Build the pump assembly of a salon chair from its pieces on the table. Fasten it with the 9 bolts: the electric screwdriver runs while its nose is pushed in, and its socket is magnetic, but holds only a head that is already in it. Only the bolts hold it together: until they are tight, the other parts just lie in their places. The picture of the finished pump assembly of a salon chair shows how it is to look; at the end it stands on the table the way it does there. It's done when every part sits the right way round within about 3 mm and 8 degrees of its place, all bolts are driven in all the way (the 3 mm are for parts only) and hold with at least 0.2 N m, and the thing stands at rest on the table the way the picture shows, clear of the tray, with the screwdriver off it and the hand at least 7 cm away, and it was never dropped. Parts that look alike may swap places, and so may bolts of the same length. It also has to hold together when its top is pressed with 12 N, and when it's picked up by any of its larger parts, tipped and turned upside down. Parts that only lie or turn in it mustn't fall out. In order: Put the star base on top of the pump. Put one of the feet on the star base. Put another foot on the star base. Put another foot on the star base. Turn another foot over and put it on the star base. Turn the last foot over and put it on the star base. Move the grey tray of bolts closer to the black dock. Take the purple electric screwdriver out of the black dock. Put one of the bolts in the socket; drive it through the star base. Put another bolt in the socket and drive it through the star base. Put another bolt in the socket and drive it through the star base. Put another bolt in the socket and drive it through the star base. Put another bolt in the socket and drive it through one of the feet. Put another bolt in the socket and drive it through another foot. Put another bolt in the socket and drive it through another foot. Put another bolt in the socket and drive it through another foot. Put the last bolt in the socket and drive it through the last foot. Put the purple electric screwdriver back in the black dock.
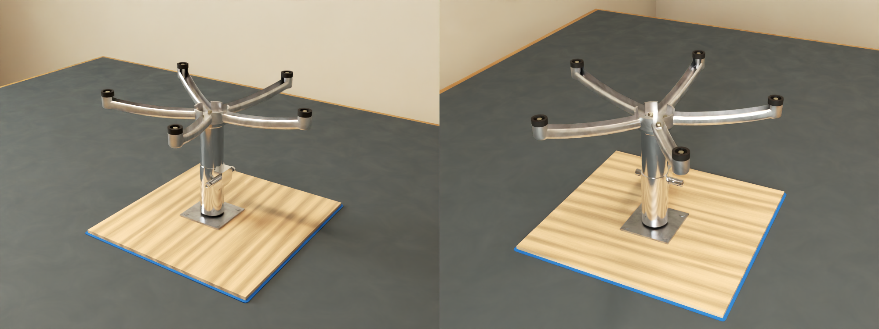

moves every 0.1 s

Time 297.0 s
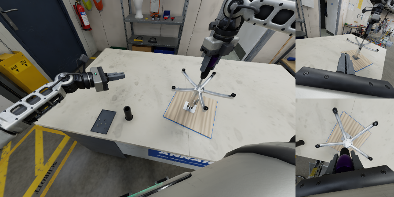C550 R570569351500600501595500531037e617521296 L480577351587519546547500412002e405566258 E482550

R500463499 L535500518
R488463501 L533500518
R471467503 L529500516
R459472506e474479522 L524500513
R454477508 L520500511
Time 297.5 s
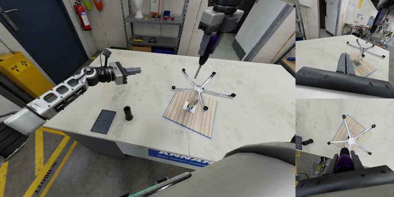C550 R560551352500600500595500531037e610513303 L498577360587519546547500412002e417565270 E482550

R453481508 L515500508
R452484508 L510500506
R451486507 L505500503
R451487508
R451488508
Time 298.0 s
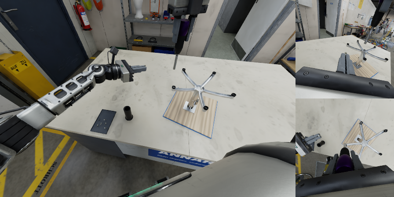C550 R533542356500600500595500531037e589505314 L503576363586519547547500412002e422565273 E482550

R451489508
R453490507e456488510
R456490507
R463492507
R470496505
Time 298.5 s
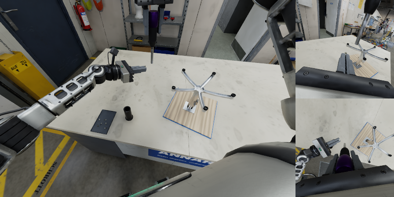C550 R508537360500600500595500531037e565500319 L503577363586519547547500412002e422565273 E482550

R481500503
R492505502 L500500500
R498506501
R500503500
hold
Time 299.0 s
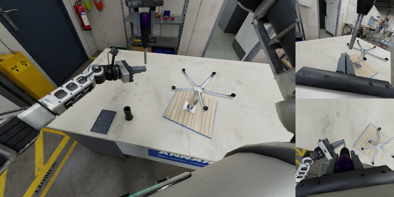C550 R503539361500600501595500531037e560501320 L503577363586519547547500412002e422565273 E482550

hold
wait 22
R500500500
R499504503
R498508506
R498508505
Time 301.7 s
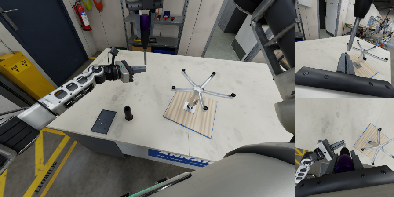C550 R503541362500600500595500531037e559502320 L503577363586519547547500412002e422565273 E482550

R498505503 L500499500
R499503500
R500503500500504500500
R501501501500521500500
R500501501500538500500
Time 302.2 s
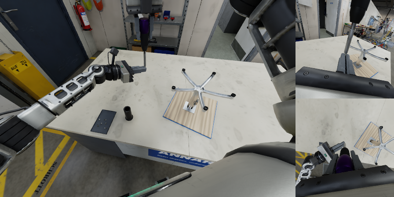C550 R502543363500600500598500518037e559503321 L503577363586519547547500412002e422565273 E482550

R499500499500547500500
R499500498500549500500
R500500497500548500500
R502500498500537501500
R503501500500503501500
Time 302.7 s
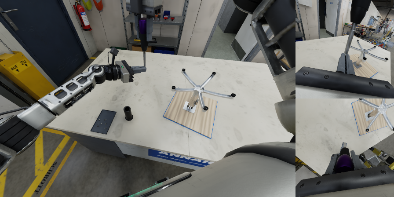C550 R502543362500600501579501438037e560501320 L503577363586519547547500412002e422565273 E482550

R502501502499470499500
R500501502500455499500
R498500502500451500500e497501500
R498499500500450500500
R498499498501449500500
